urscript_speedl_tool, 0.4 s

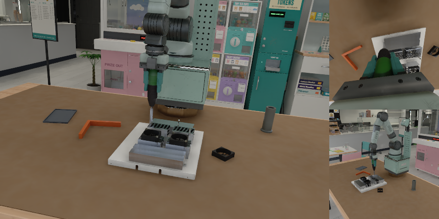R -26 250 948, 0 100 0, 98 0 -21, 37. Camera 428, 2 33 94, 100 -7 0

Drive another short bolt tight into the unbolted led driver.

speedl(in_tool([0.000, 0.000, 0.003, 0.00, 0.00, 0.00]), a=5)
rq_move(254)
